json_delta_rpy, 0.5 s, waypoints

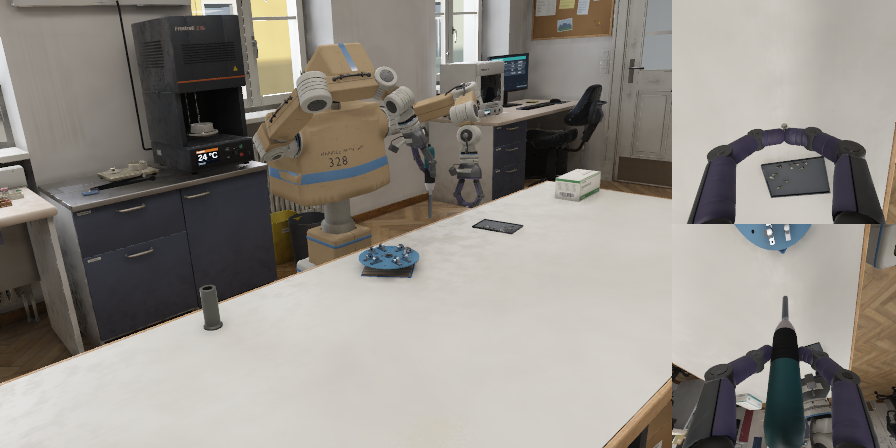R 451 9 266, 15 36 -92, -94 35 -1, 24, tips 0 -19 145, 0 21 146. L 458 191 111, 11 -14 -98, -99 3 -11, 0, tips 0 7 129, 0 -6 130. Base. Camera 1536 -1215 643, -75 59 -31, 63 77 -7

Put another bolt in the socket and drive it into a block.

{"right": {"position": {"x": -0.1, "y": -0.3, "z": 0.8}, "rotation": {"roll": 0.4, "pitch": 0.8, "yaw": 0.0}, "grip": 0.08, "thumb": {"thumb_x": 0.0, "thumb_y": 28.6, "thumb_z": -14.8}, "index": {"index_x": 0.0, "index_y": -39.4, "index_z": -22.2}}, "left": {"position": {"x": -2.0, "y": -10.3, "z": -0.4}, "rotation": {"roll": -9.4, "pitch": -6.4, "yaw": 1.1}, "thumb": {"thumb_x": 0.0, "thumb_y": -1.6, "thumb_z": -0.9}, "index": {"index_x": 0.0, "index_y": 3.0, "index_z": -2.4}}, "base": {"forward": 0.0, "left": 0.6, "turn_left": 0.0}}
